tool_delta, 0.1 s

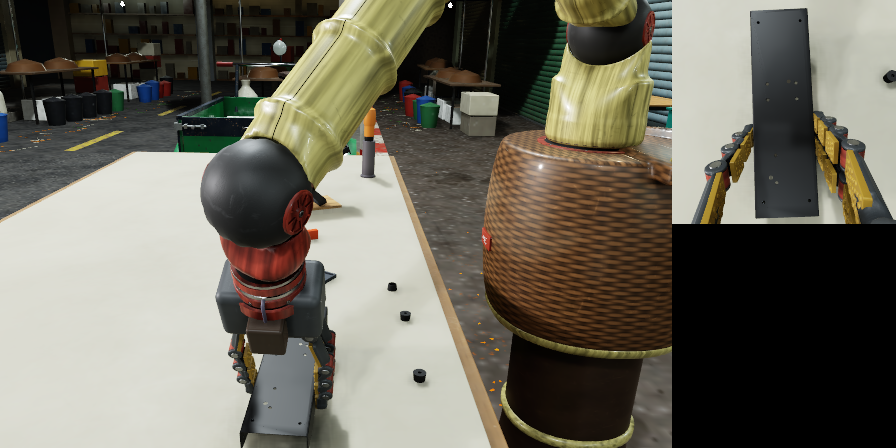R -50 357 525, 3 89 45, 100 0 -7, 66. Base. Camera 400, 0 31 95, 100 -1 0

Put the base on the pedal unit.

R538499489491500518484 B500500500
